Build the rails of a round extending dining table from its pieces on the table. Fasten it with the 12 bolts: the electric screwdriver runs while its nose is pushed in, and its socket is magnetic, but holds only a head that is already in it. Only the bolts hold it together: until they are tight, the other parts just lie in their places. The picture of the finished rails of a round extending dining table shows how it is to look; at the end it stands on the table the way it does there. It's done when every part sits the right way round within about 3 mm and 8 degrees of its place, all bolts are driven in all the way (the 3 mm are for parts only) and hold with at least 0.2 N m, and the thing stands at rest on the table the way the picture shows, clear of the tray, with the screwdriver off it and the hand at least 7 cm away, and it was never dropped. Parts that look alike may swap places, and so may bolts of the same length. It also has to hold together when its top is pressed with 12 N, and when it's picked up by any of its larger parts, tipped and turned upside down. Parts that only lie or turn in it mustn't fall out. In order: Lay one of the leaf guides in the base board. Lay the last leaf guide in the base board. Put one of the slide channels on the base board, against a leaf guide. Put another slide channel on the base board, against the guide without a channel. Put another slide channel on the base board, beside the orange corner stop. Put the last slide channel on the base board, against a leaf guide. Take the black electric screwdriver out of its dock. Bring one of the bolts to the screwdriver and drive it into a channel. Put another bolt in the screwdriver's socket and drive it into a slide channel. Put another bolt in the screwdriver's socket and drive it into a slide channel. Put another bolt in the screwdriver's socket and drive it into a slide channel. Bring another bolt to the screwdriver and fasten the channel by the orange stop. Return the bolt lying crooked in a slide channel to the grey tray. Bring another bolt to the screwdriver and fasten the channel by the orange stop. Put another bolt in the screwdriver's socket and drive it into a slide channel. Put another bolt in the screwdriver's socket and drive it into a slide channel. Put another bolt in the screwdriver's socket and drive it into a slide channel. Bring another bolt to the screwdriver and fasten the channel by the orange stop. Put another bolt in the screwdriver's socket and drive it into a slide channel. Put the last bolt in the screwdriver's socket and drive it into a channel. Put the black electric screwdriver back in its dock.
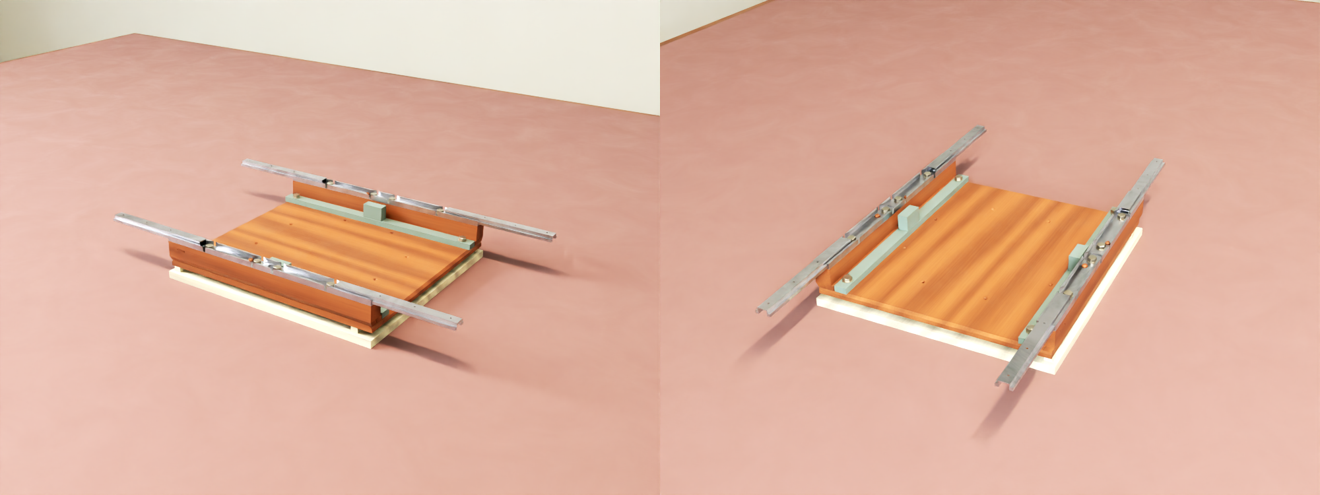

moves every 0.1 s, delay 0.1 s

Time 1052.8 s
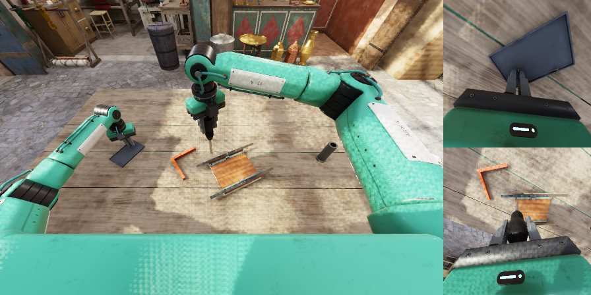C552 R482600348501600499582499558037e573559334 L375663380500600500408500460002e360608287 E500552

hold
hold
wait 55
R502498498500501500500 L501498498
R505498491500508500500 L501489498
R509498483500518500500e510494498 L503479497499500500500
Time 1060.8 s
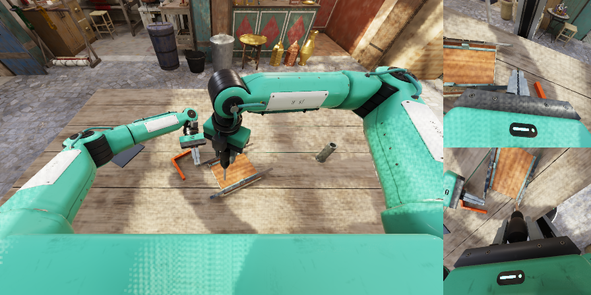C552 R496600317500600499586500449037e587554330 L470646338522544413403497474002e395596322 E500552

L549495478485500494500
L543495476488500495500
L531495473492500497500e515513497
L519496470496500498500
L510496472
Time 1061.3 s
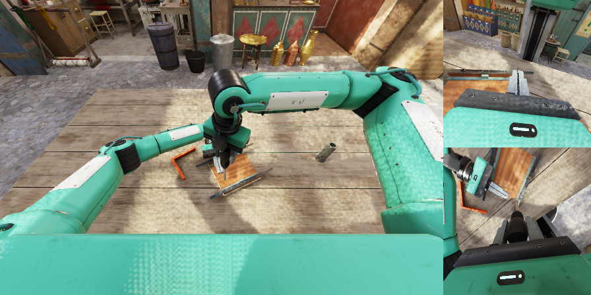C552 R496600317500600499586500449037e587554330 L494643325523519405403499476002e410607322 E500552

L505497477
R500498499 L502498486
L501499492
hold
hold
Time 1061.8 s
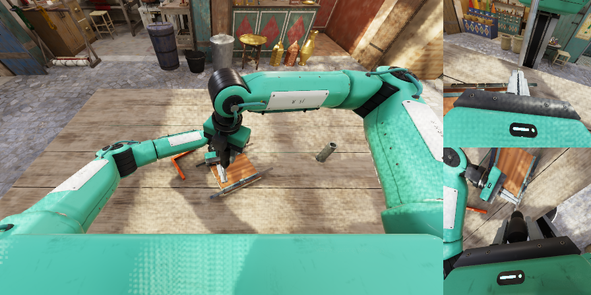C552 R496600317500600499586500449037e587554330 L497642317524518405403500476002e408609320 E500552

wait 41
L500498499
L499495500
L498493501500499500500
L498494501
L499496501
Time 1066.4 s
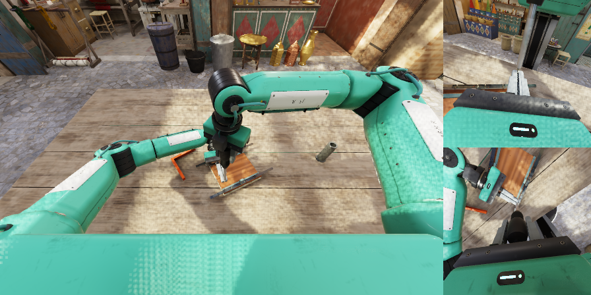C552 R496600317500600499586500449037e587554330 L496641317525518405403500475002e407608320 E500552

L500497499
hold
L500498498
L500498498
L500498499
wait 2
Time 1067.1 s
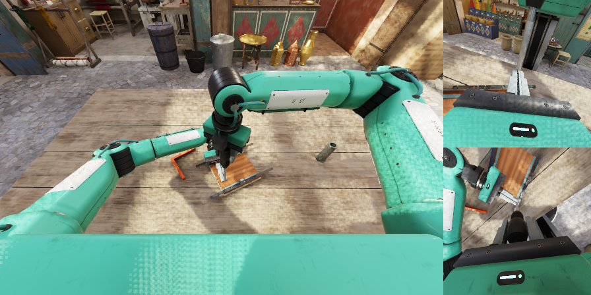C552 R496600317500600499586500449037e587554330 L496640317525518405403500475002e406608320 E500552

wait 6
R500499498500498500500
R500499498500489500500
R500500499500480500500 L500499498
R500500499500475500500
R500500499500474500500
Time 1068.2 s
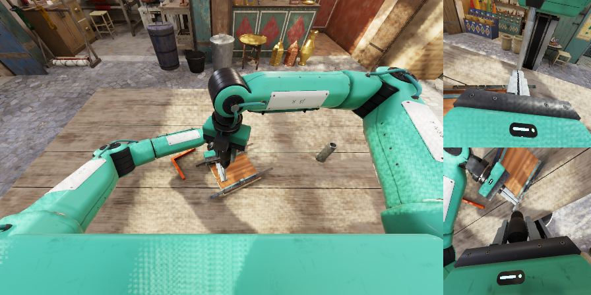C552 R496600317500600498596500471037e587555330 L496640317525518405403500475002e406608320 E500552

R500500498500474500500
R499499498500474500500
R500499499500474500500
R500500499500473500500
R500500499500474500500e501501500
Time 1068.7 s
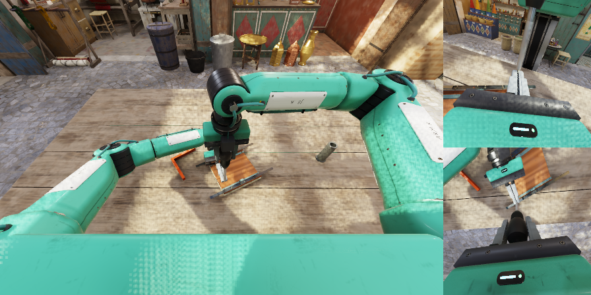C552 R496600317500600498599500514037e587556331 L496640317525518405403500475002e406608320 E500552

R500500498500474500500
R500499498500474500500
R500499498500476500500
R500499499500485500500
hold
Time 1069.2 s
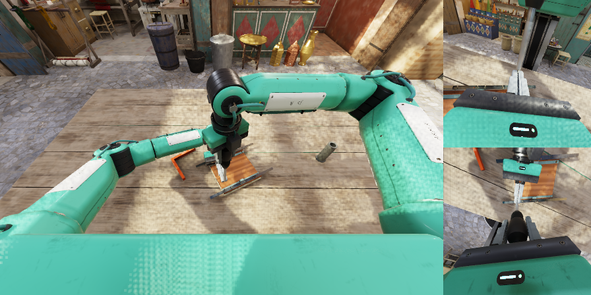C552 R496600317501600499582500557037e586557331 L496640317525518405403500475001e406608320 E500552

hold
hold
hold
hold
hold
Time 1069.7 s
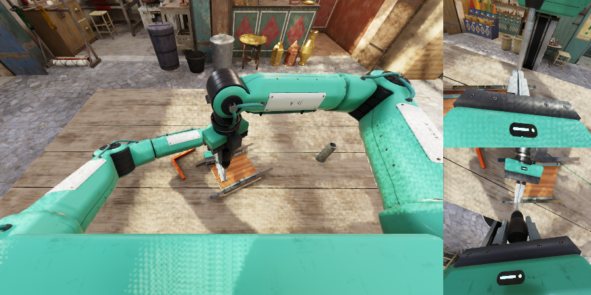C552 R496600317501600499582500558037e586557331 L496640317525518405403500475001e406608320 E500552

L499499500
hold
R500499498500501500500 L499499499
R501499498500509500500
R501499499500519499500 L501498499
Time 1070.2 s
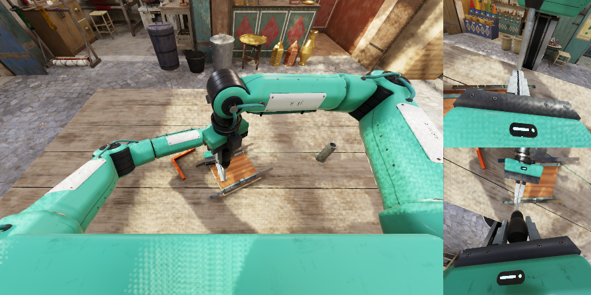C552 R496600317500600499585500553037e587557331 L496640317525518405403500475002e406608320 E500552

R500499499499525499500 L501498499
R500499499499527499500
R500500499500526500500 L499499499
R501500499500526500500
R501499499500526500500
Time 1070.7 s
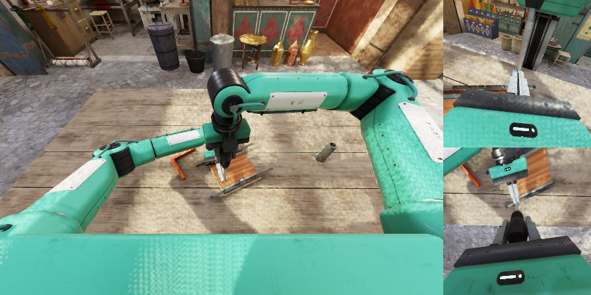C552 R496600317500600498600500509037e587556330 L496640317525518405403500475002e406608320 E500552

R500499499500526499500
R500499499500526499500
R500499498500526499500
R500499498500525500500
R500500498500524499500
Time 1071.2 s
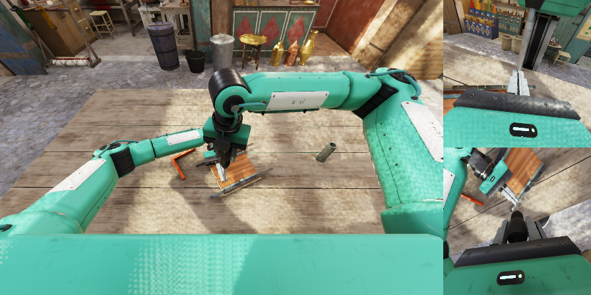C552 R496600317499600499594500467037e588555330 L496640317525518405403500475002e406608320 E500552

R500499499500517499500
hold
hold
hold
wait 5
L500499499500500500514
